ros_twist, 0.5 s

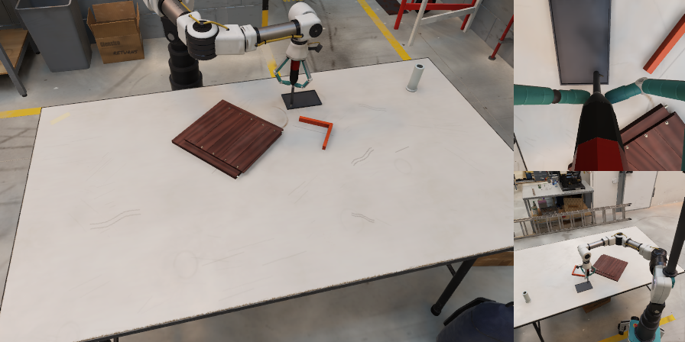R 595 -180 845, -2 -6 -100, 6 -100 5, 18, tips 0 -18 167, 13 6 167, -13 5 167. Base. Camera 903 -1390 1783, -23 61 -76, 93 36 1

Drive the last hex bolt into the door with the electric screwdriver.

twist: {linear: {x: -0.015, y: -0.019, z: -0.002}, angular: {x: -0.02, y: 0.01, z: 0.46}}
gripper: {position: 0.003}
thumb: {thumb_x: 0.000, thumb_y: 0.000, thumb_z: 0.000}
index: {index_x: 0.000, index_y: 0.000, index_z: 0.000}
middle: {middle_x: 0.000, middle_y: 0.000, middle_z: 0.000}
cmd_vel: {linear: {x: 0.000, y: 0.000}, angular: {z: 0.000}}
